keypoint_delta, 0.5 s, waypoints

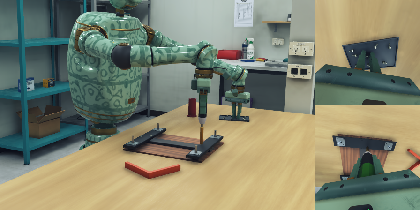R 173 340 1606, 0 100 0, -10 0 -99, 30. L 399 485 2151, 0 100 0, -85 0 53, 13. Base. Camera 502, 0 20 98, 100 -2 0

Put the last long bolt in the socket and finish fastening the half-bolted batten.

R500499500497500471503500529 L506481517497500493503500506
